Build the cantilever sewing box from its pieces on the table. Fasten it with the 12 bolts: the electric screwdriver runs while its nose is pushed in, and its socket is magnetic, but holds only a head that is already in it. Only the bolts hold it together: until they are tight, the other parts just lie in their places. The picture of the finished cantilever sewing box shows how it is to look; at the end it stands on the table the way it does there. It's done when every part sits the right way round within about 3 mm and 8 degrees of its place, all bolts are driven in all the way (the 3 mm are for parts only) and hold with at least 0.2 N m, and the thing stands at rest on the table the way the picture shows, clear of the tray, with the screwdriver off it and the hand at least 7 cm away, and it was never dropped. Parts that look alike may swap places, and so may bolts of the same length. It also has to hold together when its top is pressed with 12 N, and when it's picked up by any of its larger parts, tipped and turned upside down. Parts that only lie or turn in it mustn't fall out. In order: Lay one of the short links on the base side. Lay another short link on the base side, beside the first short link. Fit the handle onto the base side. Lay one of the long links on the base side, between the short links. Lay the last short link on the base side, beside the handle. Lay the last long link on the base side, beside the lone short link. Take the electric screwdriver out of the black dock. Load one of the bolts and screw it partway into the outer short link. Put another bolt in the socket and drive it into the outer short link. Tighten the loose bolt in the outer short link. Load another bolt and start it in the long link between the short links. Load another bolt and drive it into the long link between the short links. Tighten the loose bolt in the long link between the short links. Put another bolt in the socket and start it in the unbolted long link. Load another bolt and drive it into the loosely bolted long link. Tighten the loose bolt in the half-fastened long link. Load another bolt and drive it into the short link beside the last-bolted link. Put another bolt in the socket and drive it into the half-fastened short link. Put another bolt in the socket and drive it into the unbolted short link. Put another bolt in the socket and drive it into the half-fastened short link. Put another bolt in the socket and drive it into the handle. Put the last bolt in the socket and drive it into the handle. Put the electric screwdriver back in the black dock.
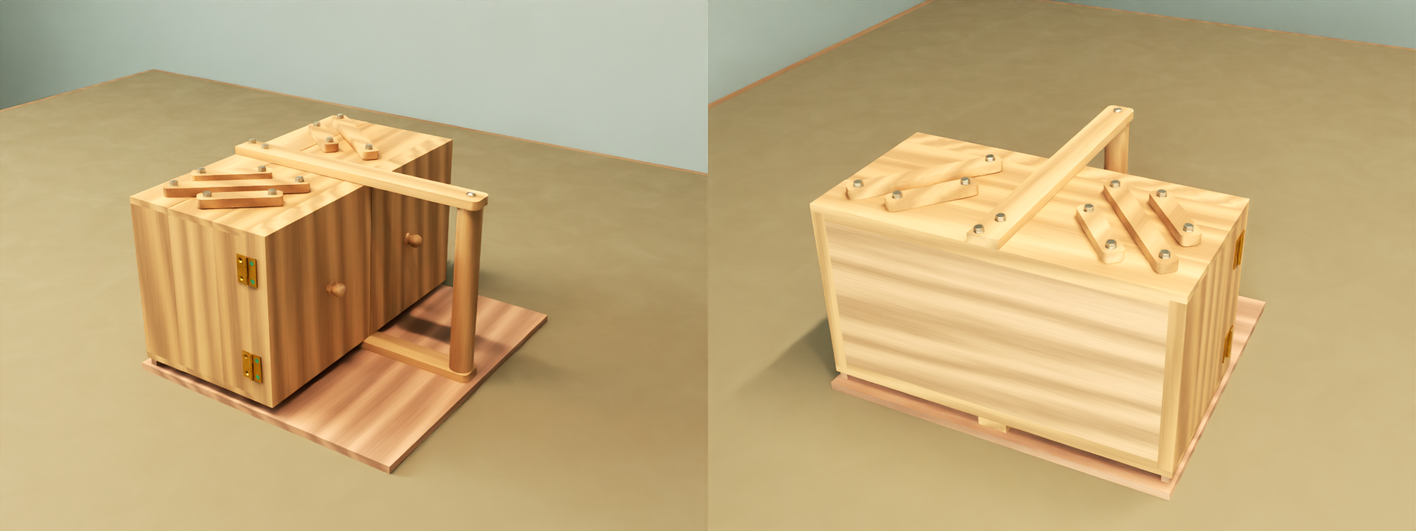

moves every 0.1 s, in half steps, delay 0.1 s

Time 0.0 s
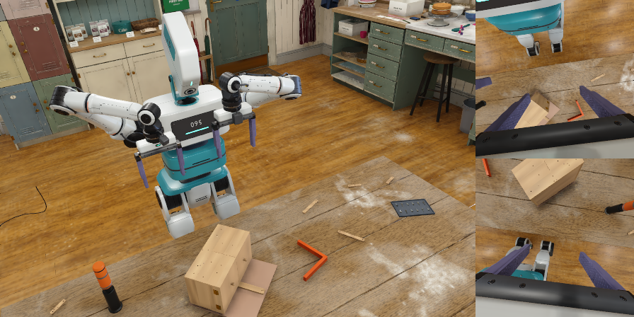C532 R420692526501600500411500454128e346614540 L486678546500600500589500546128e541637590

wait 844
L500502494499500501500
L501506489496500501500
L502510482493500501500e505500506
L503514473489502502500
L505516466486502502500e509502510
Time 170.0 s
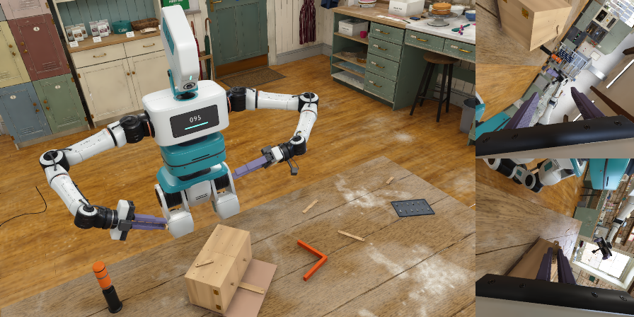C532 R424718499582544536533412534013e321671530 L483692525410516460519431430083e564672625

R593458541488490462500
R590458538487492461500e521512479
R590458538487494461500
R590458538487494461500
R590460541485496462500
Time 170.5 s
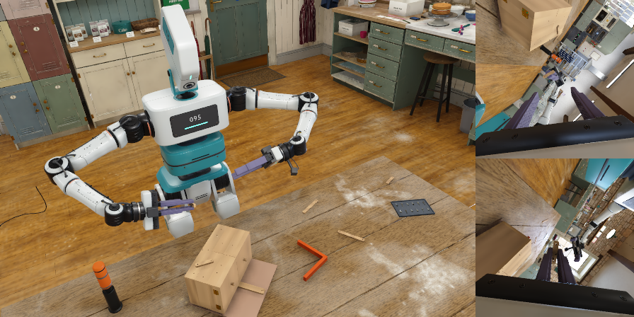C532 R450706510590517540496412547013e328677523 L483692525410516460519431430083e564672625

R588460542485498462500
R583460539487500464500e543540473
R577462533488500465500
R564468526490502471500
R550476523493502477500
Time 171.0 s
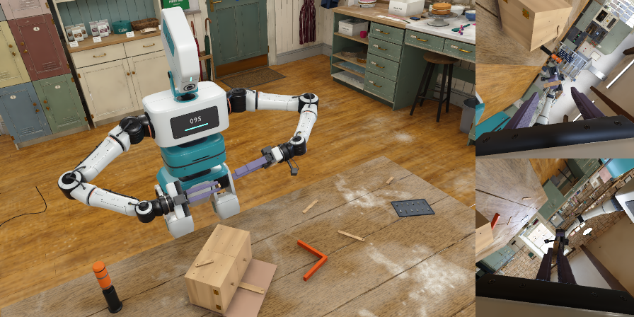C532 R472696520591492540469424557013e340689517 L483692525410516460519431430083e564673625

R534484518494502484500
R523488511496502490500
R511494506498502494500
hold
hold
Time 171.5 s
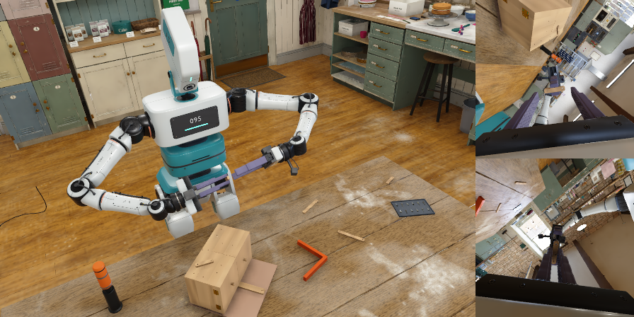C532 R477693523591485539463429560013e344694516 L483692525410516460519431430083e564673625

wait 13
L496500498
L486502494500502500500
L478506490
R500500500 L475506487
L478506487
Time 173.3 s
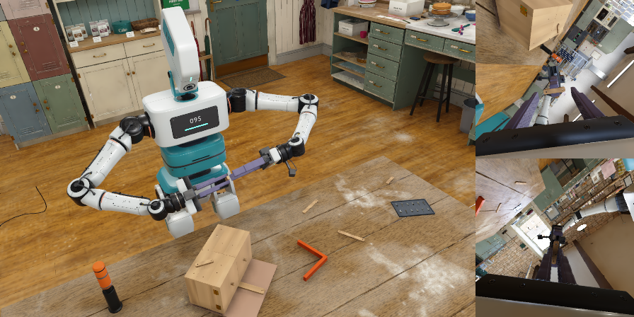C532 R477693522591485539463429560013e344694516 L480692523409516461518431430083e563674621

L481506490
L486504494
hold
hold
L500500500500500500460
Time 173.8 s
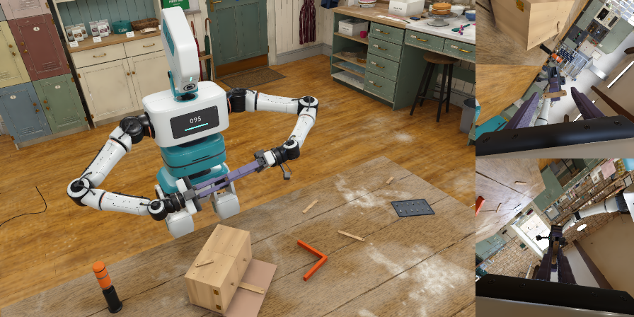C532 R477693523591485539463429560013e344694516 L476693522409516461518431430083e563674619

L500500500500500500460
L500500500500500500460
L501500499500500500460
L501500499500500500490
L500500500500500500490
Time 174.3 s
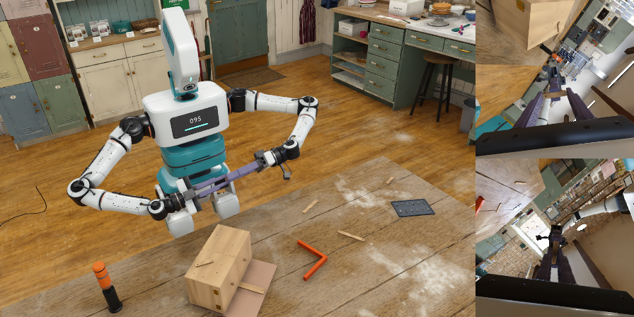C532 R477693522591485539463429560013e344694516 L476693522409516461518431430060e563674619

L500500500500500500490
R499500501500498500500
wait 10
R500500500500500500515
hold
hold
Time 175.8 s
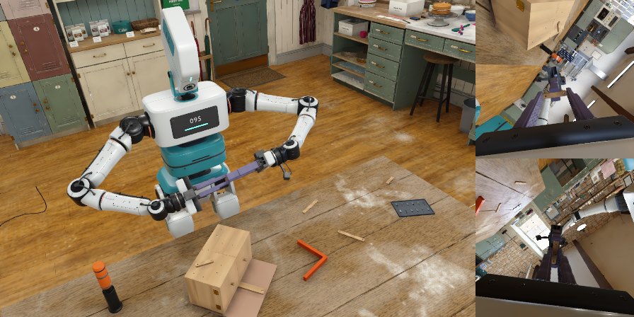C532 R477693523591485539463429560020e344694516 L476693521409516461518431430060e563674619

R500500500
R496500498
R485504492
R470506487
R456508480
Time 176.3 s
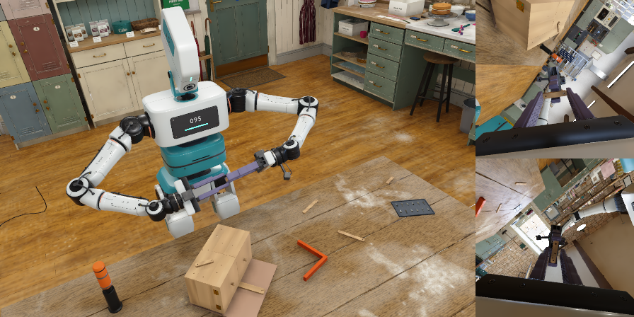C532 R474694521591485539463429560028e342693517 L476693521409516461518431430060e563674619

R449508476
R454508479
R463506485
R474504491
R482502495
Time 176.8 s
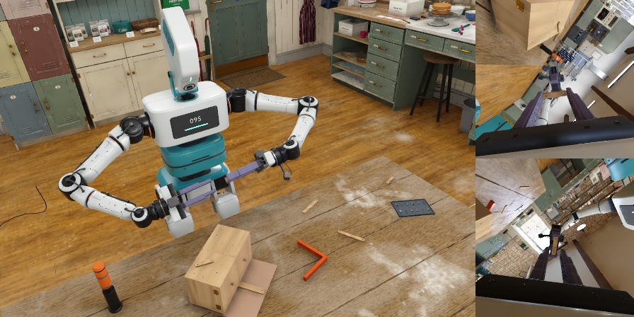C532 R463696516591485539463429560028e335690521 L476693521409516461518431430060e563674619

R492502497
hold
hold
hold
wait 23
R500492500e500488497
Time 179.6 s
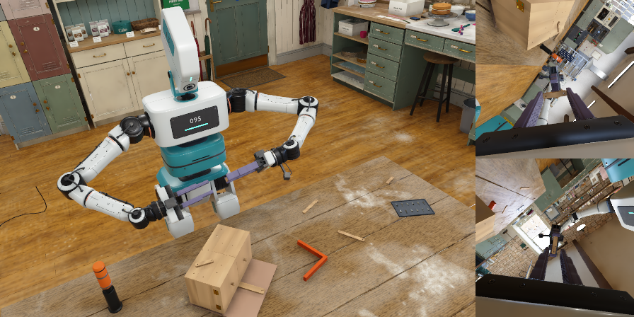C532 R462696516591485539463429560028e334690521 L476693521409516461518431430060e563674619

R501474499
R501456499
R500444500
R497442500
R497448500
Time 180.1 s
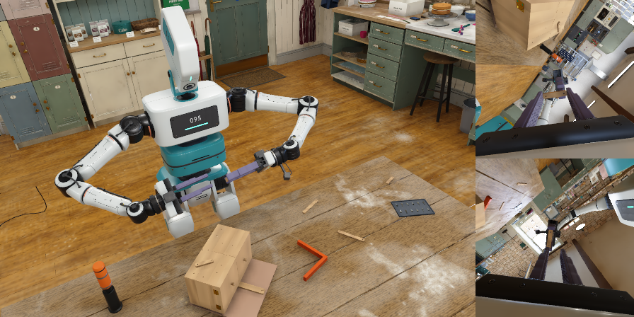C532 R462686516591485539463429560028e333685521 L476693521409516461518431430060e563674619

R499458501
R501470501
R501482499
hold
R500498500
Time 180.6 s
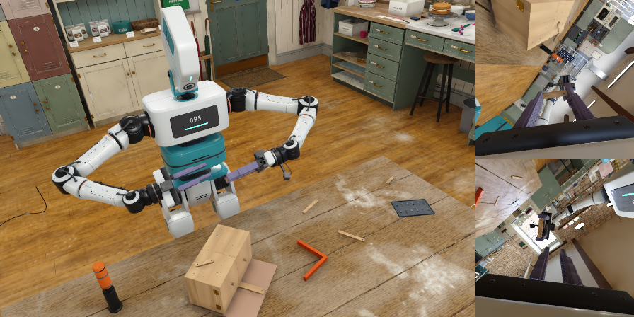C532 R462677516591485539463429560028e332682521 L476693521409516461518431430060e563674619

hold
hold
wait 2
R497500500 B500500496
R493500498500502500500 L495500497500502500500 B499500489
R485500495500504500500 L485500492500504500500 B498500480
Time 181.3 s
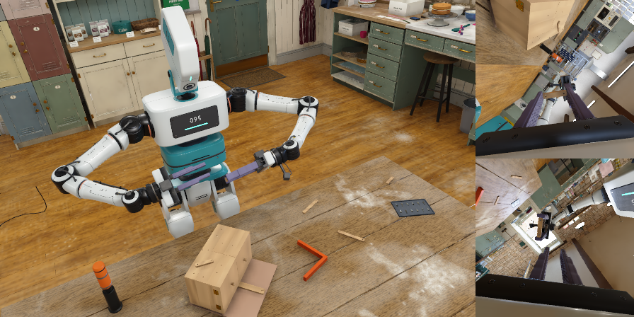C532 R460677515592485537464429560028e330682523 L474693521408516463517431429060e562674616

R475500493500506500500 L475500490500506500500 B497500470
R471500494500508500500 L471498488500508500500 B496500462
R471500494500508500500 L472498490500508500500 B495500454
R473500497500506500500 L474500491500506500500 B495500446
R475500499500506500500 L473500494500506500500 B495501440
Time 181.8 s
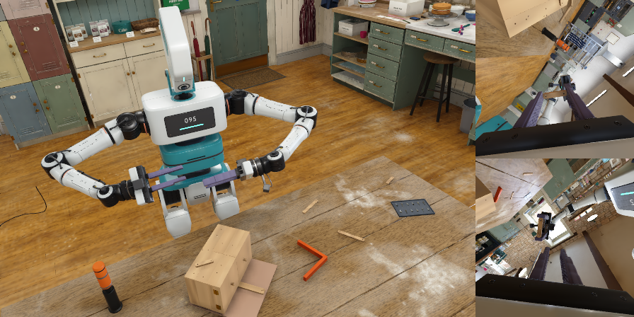C532 R435677513598485516479429567028e309679548 L450693515402515484501431427060e556675589

R476500497500506500500 L476500497500506500500 B494501434
R480500502500506500500 L480500499500506500500 B493500429
R481500503 L480500499 B493500426
R483500502500504500500 L483500499500504500500 B493501423
R489500502 L489500499 B492501421
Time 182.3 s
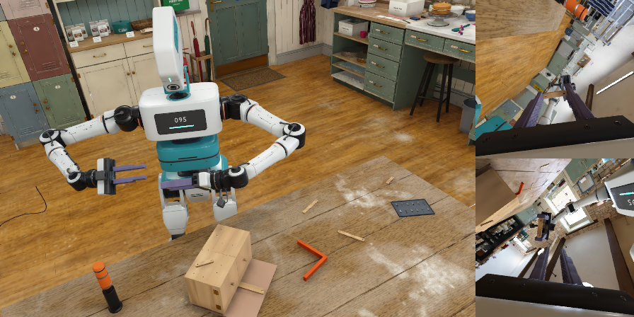C532 R399677520598486483501429570028e291675593 L414693517403515517477431431060e537675554

R493500504500502500500 L493500501 B492500420
L494500502499500499500 B493500421
B493501423
R503500497 L504500499 B493501425
R507498496500498500500 L509500498 B493500429
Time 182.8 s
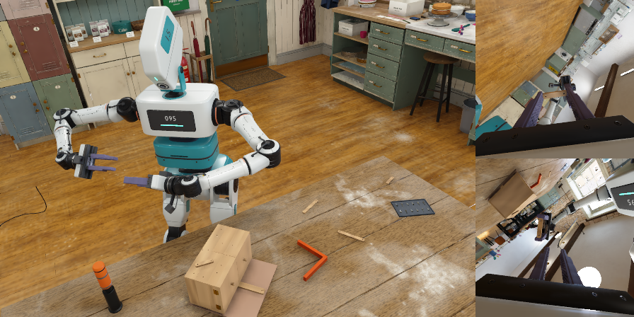C532 R369677537588486454523429566028e289674640 L382693530413516546457431442060e510675528

R509498495 L510500496500498500500 B494500433
R510500491500496500500 L510500494500496500500 B494500439
R515500490500494500500 L516500491501494501500 B495500446
R516500488500494500500 L519500488500494500500 B495500453
R518500484500494500500 L519500486500494500500 B496501460
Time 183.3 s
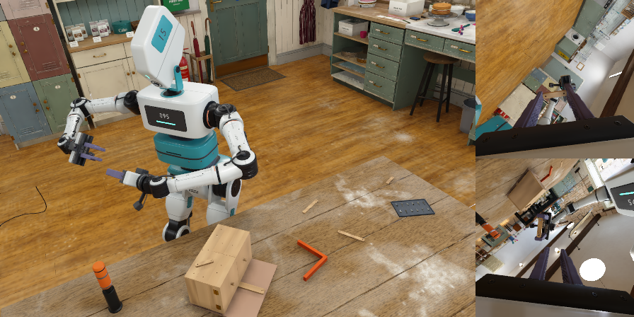C532 R354677553578486439535429561028e295677669 L366693543423516561447431451060e492675516

R519500483500494500500e495508470 L521500484500494500500 B497501469
R520500480500494500500 L524500484500494500500 B498500478
R520500480500492500500 L522500483500492500500 B499500487
R520502480500492500500 L522500483500492500500 B502500495
R520500480500492500500 L522500483500492500500 B510500500
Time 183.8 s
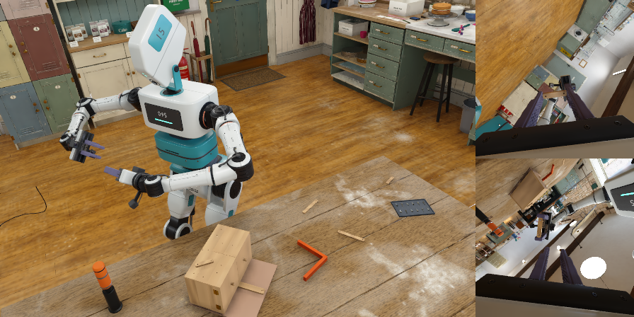C532 R354677554577485439535429561028e297681670 L366693544423516562446431451060e492674514

R515500484 L516500485 B524500501
R506502489500498500500 L506502492500498500500 B539500500
B550500499
B556500499
R501500499 L501500499 B557500500
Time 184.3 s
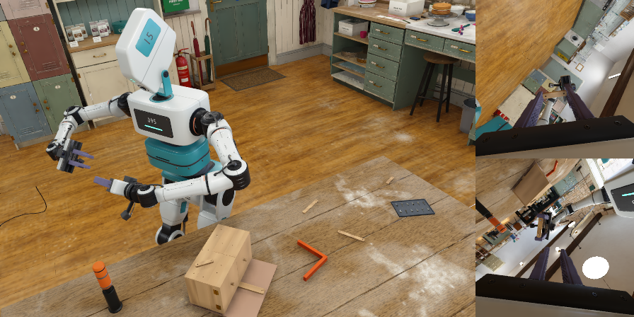C532 R344677534579485440534429562028e284682649 L356693524421516559448431450060e483674496

B554500500
B547500500
B537500500
B523500500
hold
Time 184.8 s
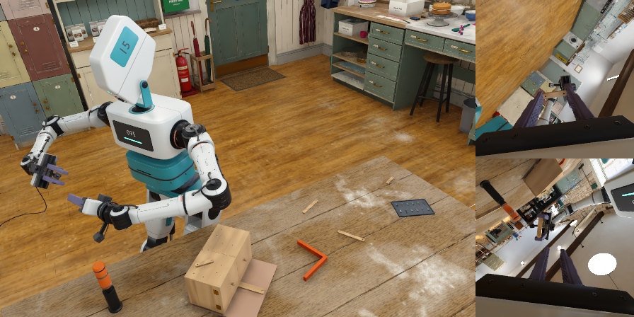C532 R331677513579485441533429562028e272682629 L343694503421516560448431449060e471674477

R503498503 L504498502 B501500505
R509498498500498500500 L510498499500496500500 B502500514
R514500485500494500500 L516500488500494500500 B505500524
R520502480500492500500 L522502483501494501500 B508500533
R524500482500492500500 L525500483501492501500 B511500541
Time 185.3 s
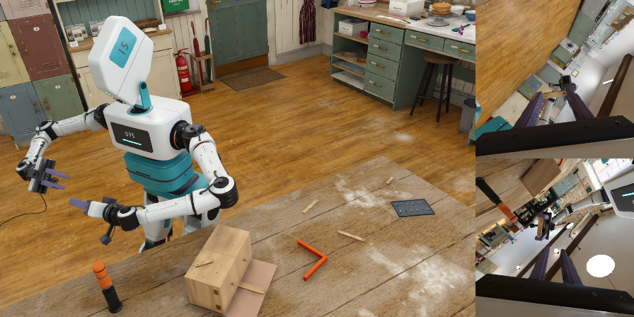C532 R339677505585485449527429565028e268683613 L352693497415516551454431444060e482674482

R522500483500492500500 L525500486500492500500 B513500548
R522502486500492500500 L525500489500494500500 B514501555
R523500487500494500500 L525500492500494500500 B516501562
R522498489500496500500 L523500493500494500500 B517501568
R519500491500496500500 L519500494501494499500 B518501572
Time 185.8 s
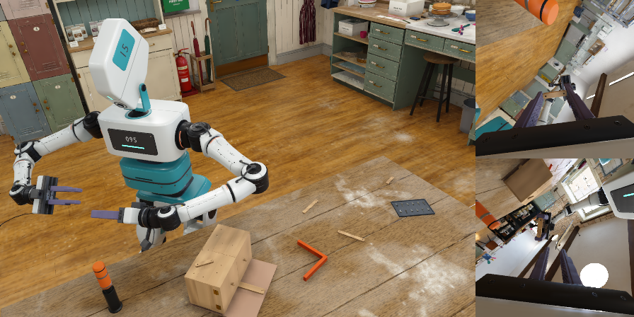C532 R363677483596485476507429570028e266686567 L378693478404516524472431433060e508673500

R516500494500496500500 L516500497 B518501576
R513500497501496501500 L514500498500496500500 B519501578
R511500498 L511500501 B520502579
R507500499500498500500e500494492 L507500502 B520502580
Le501496501 B519502579
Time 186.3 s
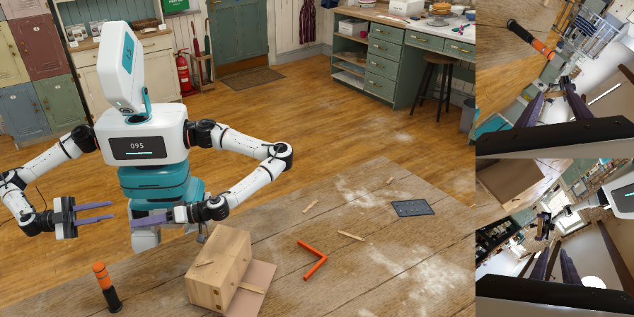C532 R397677466599485509483429568028e279685514 L413694467402516492495431427060e529673529

L500498500 B518501577
R496500501500502500500 L494498500 B518501574
R492502500 L490502498500502500500 B517501570
R487500498500504500500 L489500497 B516501564
R486500499500506500500 L488500495500504500500 B515501558
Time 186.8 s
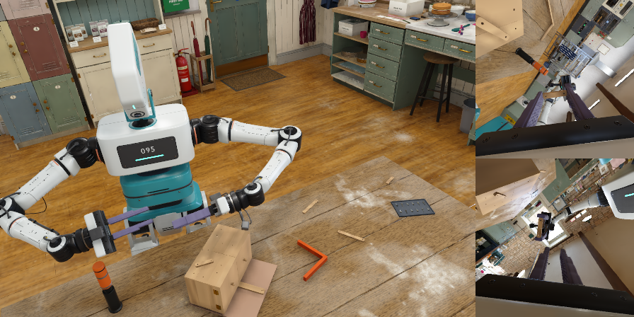C532 R427677460593485534466429562028e300684475 L442693465407516466515431429060e537673555

R483498496500506500500 L485500495500506500500 B513501552
R481500493500506500500 L482500492500506500500 B511500545
R479500495500506500500 L479498492500506500500 B509500536
R475500493500506500500 L477498489500506500500 B506500527
R474500491500506500500 L475500487500506500500 B504500519
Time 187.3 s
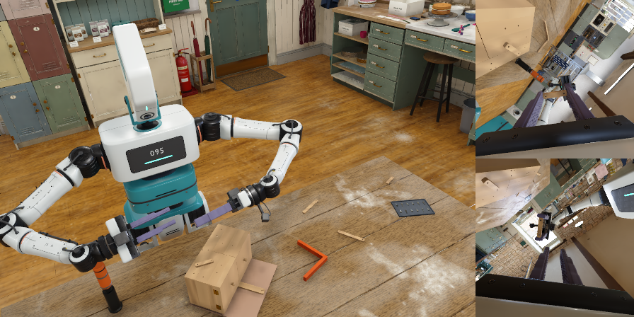C532 R440677458589485544460429558028e311683458 L455693464411516457522431430060e538673565

R472500490500508500500 L475500487500508500500 B502500510
R472498490500508500500 L474500486500508500500
R475500493500506500500 L477500489500506500500
R483500496500504500500 L483500493499504499500
R492500497 L492500497
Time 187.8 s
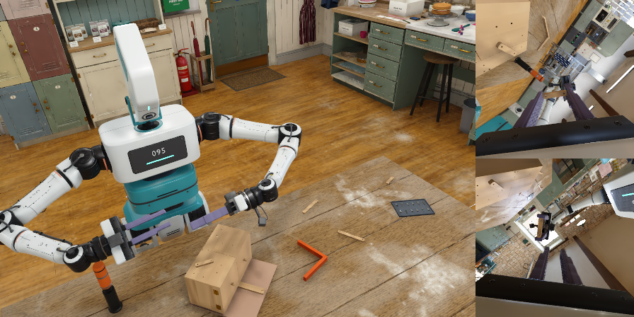C532 R436677456591485539463429560028e306681461 L450693462409516461518431430060e537674559

hold
hold
hold
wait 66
R496510490496500504500 L501504499499500493500
R490520477489500512500 L503510495497502484500
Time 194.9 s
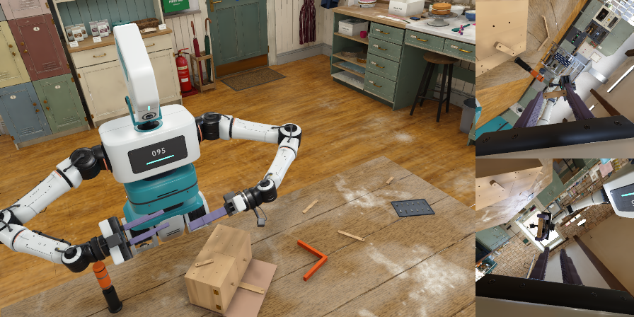C532 R435677456591486540463429560028e306681461 L450694462409517461518431430060e537674559

R481534466482500519500 L503518492497504476500
R474546456477500523500 L505524490496506466500
R472552450474500525500 L508526491495506461500
R469556447473500527500 L508526491495508461500
R471556446471498528500 L509526489497510460500
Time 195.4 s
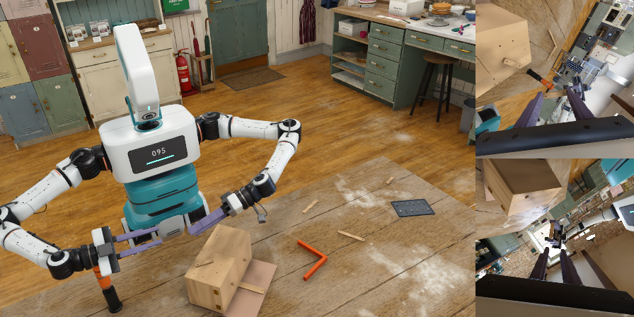C532 R429688444591512540476436573028e306676460 L452699459416540464494426433060e536664553

R474556443473496530500 L511526488497510460500
R473556446473496530500 L512526489497512460500
R472556447474496528500 L510526491498514462500
R471556446474494528500 L510524491498514462500
R471554443473494530500 L510524491498516462500
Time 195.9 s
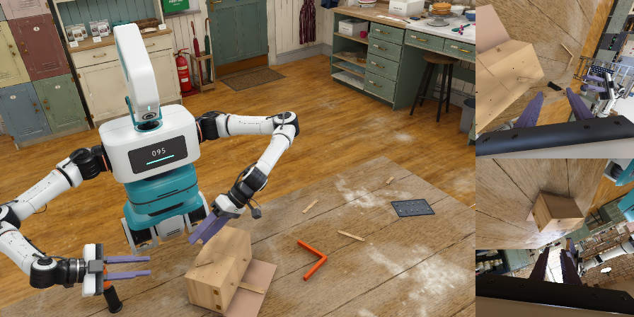C532 R421704429582545536488452587028e311673456 L454706456432568472459433437060e531652543

R471554446473492530500 L510524491501516462500
R469554444476492530500e532482479 L512524492502516463500
R468554443476492530500 L513524491502518463500
R468554443476490530504 L515522492503520465500
R468554443477490531500 L515522492505520463500
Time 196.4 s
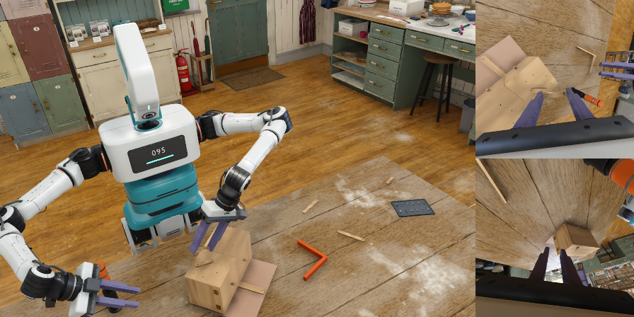C532 R413719413563573527491472596028e321670450 L458713454456588483429454447060e521642531

R468554443477490531500 L513522491506520465500
R466554444478488530500 L513520494508520466500
R466554444478488530500 L513518494509520468500
R468550443480488531500 L513520491507520469500
R468548443480486531500 L513524491507518472500
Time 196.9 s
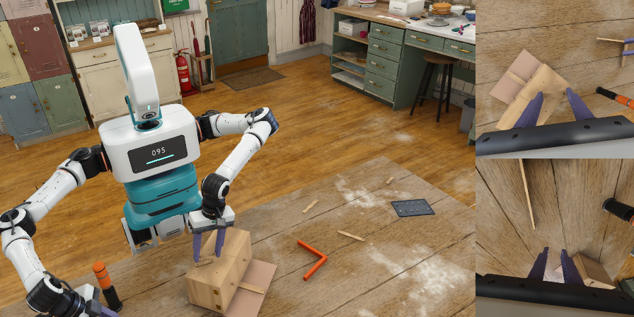C532 R404733397537592516485489598032e334668445 L462718452484599496410484460060e507638519

R466550444481486533500 L510534494505514479500
R465550443483488532503 L507544496504510486500
R468550446484488530500 L504540499502504493500e484510488
R472552453486488526500 L501530501
R478552469489492518500 L500514503500500500500
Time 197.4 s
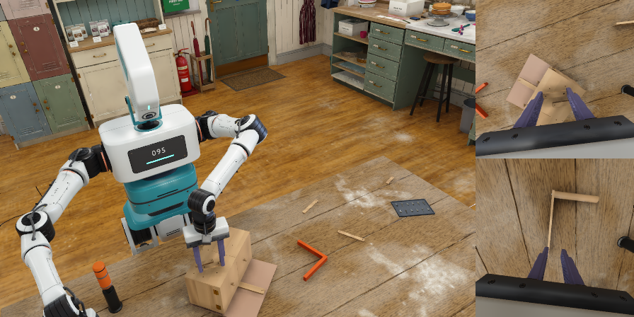C532 R395747382507600504474498597032e350671443 L464728451499600501405499469060e501640513

R487552482494496511503 L501504501
R493544493497498505495 L500500500
R499532499
R500516500
hold
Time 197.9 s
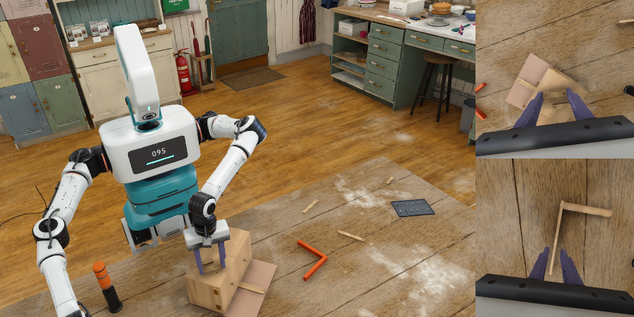C532 R392758379500600500471500596030e355676443 L464729451499600501405499469060e501641513

hold
hold
hold
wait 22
L497504497
L496506493
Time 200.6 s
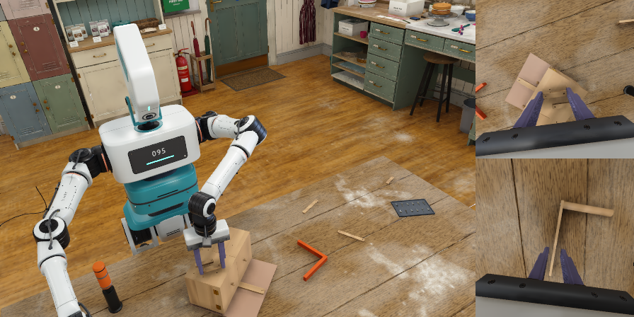C532 R392758379500600500471500596030e355676443 L464729451499600501405499469060e501641513

L495506491499500499500
L493506493
L493508493497502500500
L496508493
L498508494
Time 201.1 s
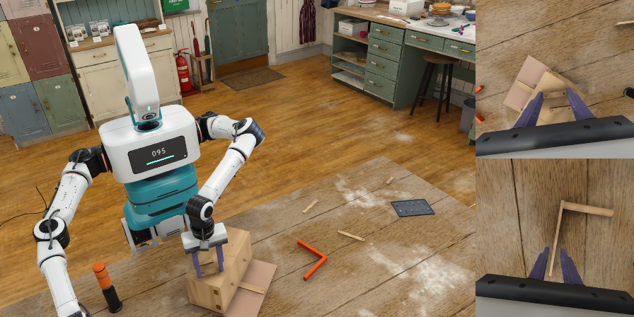C532 R392758379500600500471500596030e355676443 L462731449499600500405499470060e499642512

L499508496
L499508499
L499506499
hold
hold
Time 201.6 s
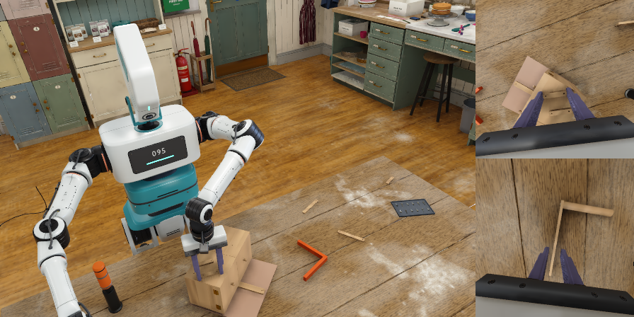C532 R392758379500600500471500596030e355676443 L462733448499600500405499470060e498643511

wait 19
L499502499500500500515
L499502499500500500508
hold
hold
L501498501
L501486501
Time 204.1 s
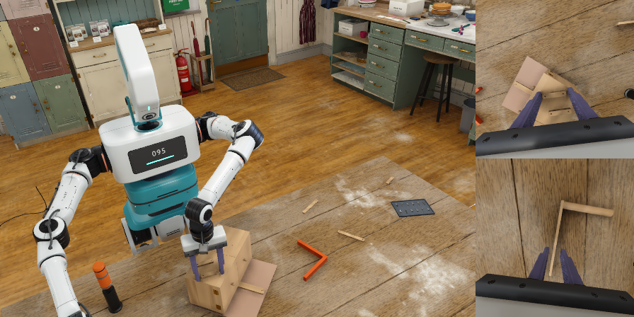C532 R392758379500600500471500596030e355676443 L462733448499600500405499470068e498643511

L500472500
L500466500
L500470500
L500478500
L501486501
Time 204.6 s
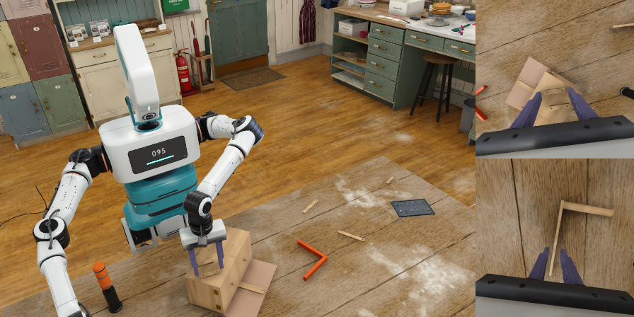C532 R392758379500600500471500596030e355676443 L462725448499600500405499470068e498640512

hold
L500498500
hold
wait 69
R500504500
R499510499
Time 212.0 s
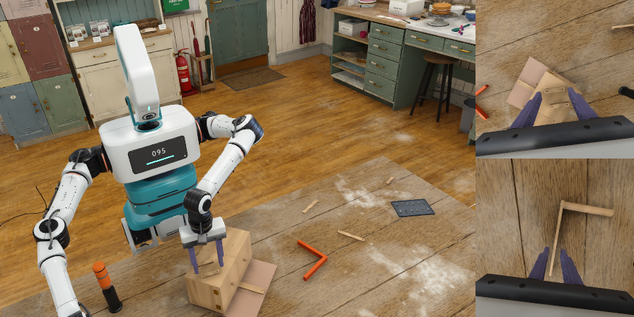C532 R392758379500600500471500596030e355676443 L462724448499600500405499470068e498639512

R497512497500502500500
R496510498
R497510500
R497510500
R497512500
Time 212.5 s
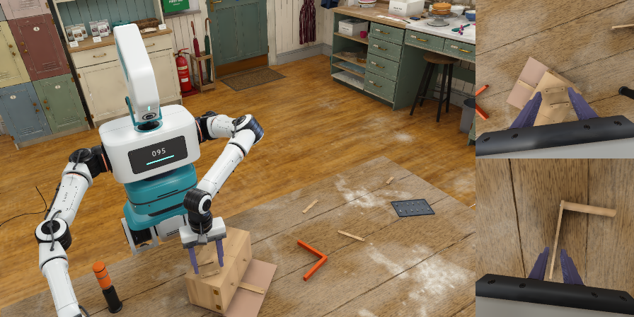C532 R391761378500600500472500596030e356678443 L462724448499600500405499470068e498639512

R496512498
R497512497
R499510499
R497510500
R496512498
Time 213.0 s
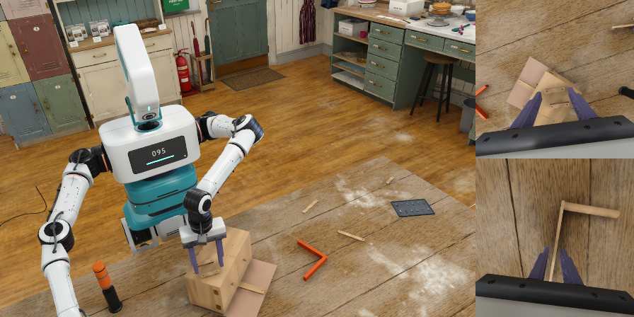C532 R390764378500600500472500596030e357679444 L462724448499600500405499470068e498639512

R496512498
R497512500
R497512500
R499510499
R499510499
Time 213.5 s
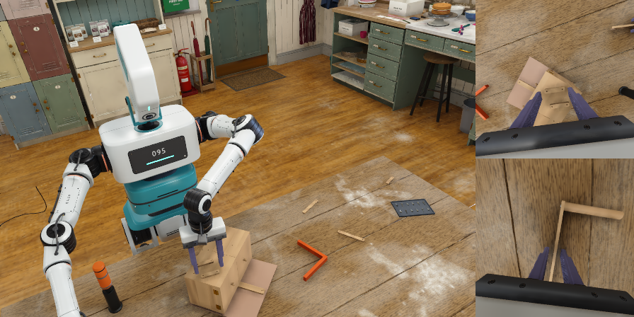C532 R389768378500600500472500596030e358681444 L462724448499600500405499470068e498639512

R499510499
R500508500
R501508499
R501508499
R500500500
